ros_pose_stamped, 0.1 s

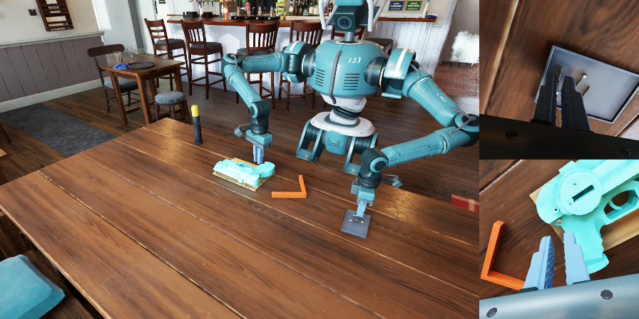R 470 -148 874, 3 0 -100, -34 -94 -1, 13. L 447 258 787, -1 -1 -100, 97 23 -1, 7. Base. Camera 1279 373 1443, -69 -52 -51, -59 80 -3
right_pose: {position: {x: 0.4702, y: -0.1481, z: 0.8741}, orientation: {x: -0.985, y: 0.171, z: -0.016, w: 0.001}}
right_gripper: {position: 0.0130}
left_pose: {position: {x: 0.4468, y: 0.2577, z: 0.7872}, orientation: {x: -0.620, y: -0.785, z: 0.005, w: 0.001}}
left_gripper: {position: 0.0073}
base: {forward: 0.0000, left: 0.0000, turn_left: 0.000}

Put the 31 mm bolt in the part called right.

left_pose: {position: {x: 0.4470, y: 0.2569, z: 0.7837}, orientation: {x: -0.620, y: -0.785, z: 0.004, w: 0.001}}
left_gripper: {position: 0.0087}
base: {forward: 0.0000, left: -0.0001, turn_left: 0.000}
